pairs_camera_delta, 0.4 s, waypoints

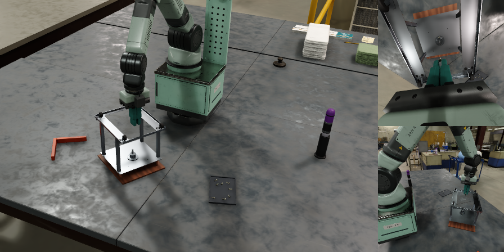R -192 -18 1557, -4 85 53, 81 -28 51, 6. Camera 1026, 4 -85 -53

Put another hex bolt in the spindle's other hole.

position x=-3 y=+87 z=+53 rotation rx=-0.3 ry=-0.1 rz=+0.2 grip=+1
